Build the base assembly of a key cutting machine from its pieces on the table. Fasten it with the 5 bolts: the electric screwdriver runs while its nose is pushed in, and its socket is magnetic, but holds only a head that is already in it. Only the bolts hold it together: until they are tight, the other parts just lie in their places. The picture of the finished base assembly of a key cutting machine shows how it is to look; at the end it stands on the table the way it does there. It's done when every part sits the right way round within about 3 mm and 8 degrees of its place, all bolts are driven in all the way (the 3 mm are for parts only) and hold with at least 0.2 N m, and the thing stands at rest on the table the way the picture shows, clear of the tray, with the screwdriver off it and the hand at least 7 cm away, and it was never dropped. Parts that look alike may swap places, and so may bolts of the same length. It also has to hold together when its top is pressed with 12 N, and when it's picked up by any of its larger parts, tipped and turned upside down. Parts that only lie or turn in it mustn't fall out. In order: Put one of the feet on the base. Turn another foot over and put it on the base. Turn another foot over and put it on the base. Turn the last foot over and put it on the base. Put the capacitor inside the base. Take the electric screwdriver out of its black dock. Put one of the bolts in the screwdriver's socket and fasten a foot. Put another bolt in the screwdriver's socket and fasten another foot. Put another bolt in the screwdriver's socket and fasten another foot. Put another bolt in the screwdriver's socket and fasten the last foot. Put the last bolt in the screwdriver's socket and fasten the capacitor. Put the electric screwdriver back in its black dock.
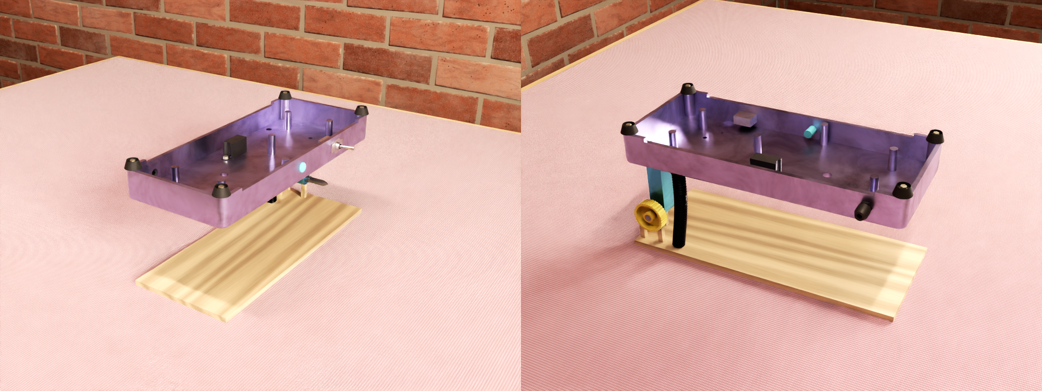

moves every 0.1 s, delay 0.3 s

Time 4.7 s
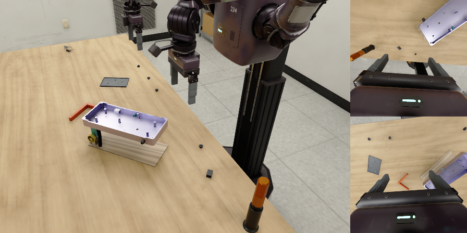C537 R460613527500600500541500409110e494525593 L507611427500600500460500591110e580528415

R501499501 L501499501
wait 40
B500501500
B500508500
B500521500
B500535499
B500545499
B500549500
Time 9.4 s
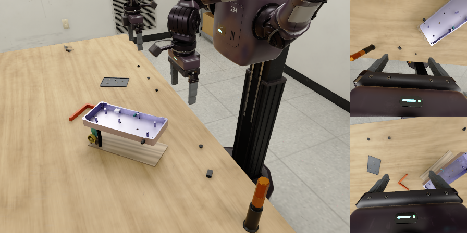C537 R460613526500600499541499409110e494525592 L507610426500600500460501591110e581528413

L502500498 B500546500
B500538500
B500526500
B500512500
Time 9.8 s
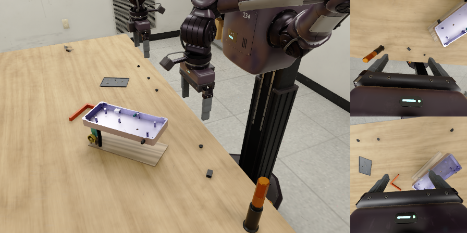C537 R469613506500600500541500409110e502525575 L516611406500600500460500591110e588528397

hold
hold
R501500501
hold
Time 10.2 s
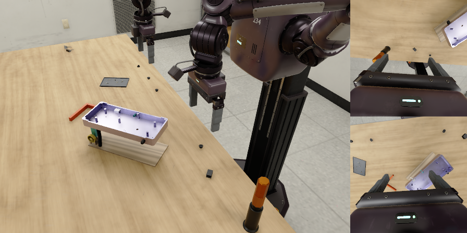C537 R473613498500600500540500409110e507525565 L519611398500600500460500592110e593528386

hold
hold
hold
hold
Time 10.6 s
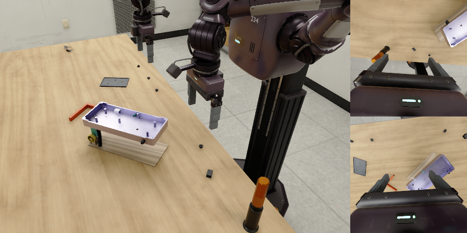C537 R473613499500600500540500408110e507525565 L519611399500600500460500592110e593528386

hold
hold
hold
hold
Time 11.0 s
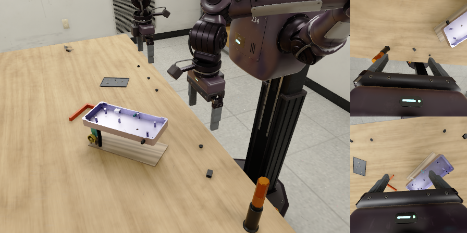C537 R473613498500600500540500409110e507525565 L519611398500600500460500592110e593528386

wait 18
L501499500
L502498499
L504497497501499501500
L505495494501498502500
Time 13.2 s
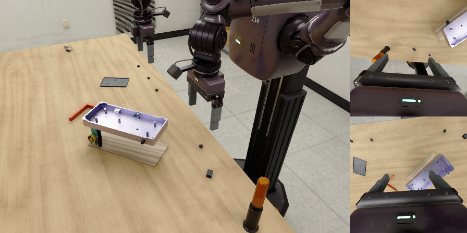C537 R473613498500600500540500409110e507525565 L519611398500600500460500592110e593528386

L506494492501498502500
L508493491502497503500e512500499
L509492490502497503500
L510492489503497504500
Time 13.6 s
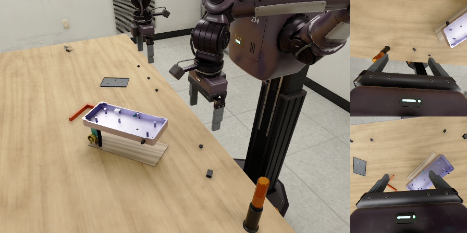C537 R473613498500600500540500409110e507525565 L520610396499600501458499591110e595528385

L511492488504496504500e520506496
L513492488504496505500
L513492489505497505500e524509496
L514494491506497506500
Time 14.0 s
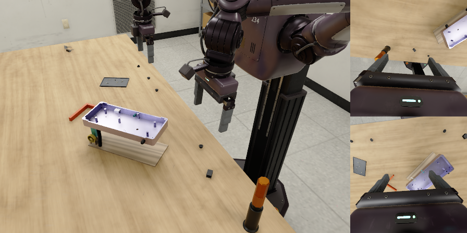C537 R473613498500600500540500409110e507525565 L523607392494600505455493589110e603530383

L513495492506497507500e525514495
L512497494507498507500
L511499496508500507500e522520495
L510503499508500507500e521522495
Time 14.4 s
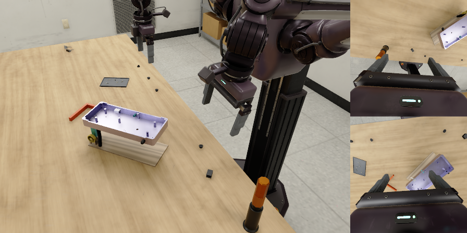C537 R473613498500600500540500409110e507525565 L529603386485598512451482585110e615535380

L507505501508501508500e519526495
L504508504508503508500e515529494
L501512508507504508500e511531493
L498514512507505508500e508531493
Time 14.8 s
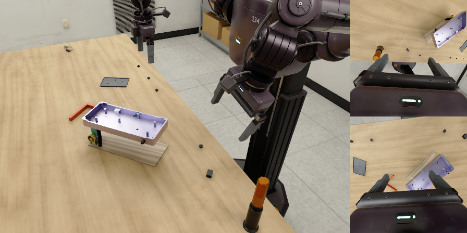C537 R473613498500600500540500409110e507525564 L534604384472593526453464581110e629549377

L495515516506507508500
L491516521506509509500
L487516527505511509500e492533492
L485515533504512508500
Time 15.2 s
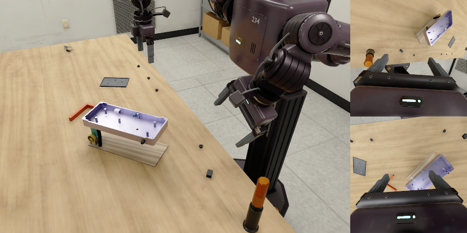C537 R473613498500600500540500409110e507525564 L534609386464586537463451579110e632560375

L484513538504514508500e481533491
L483510542503516509500e478522493
L482507547501518509500e471522493
L484506550500519508500e466521493
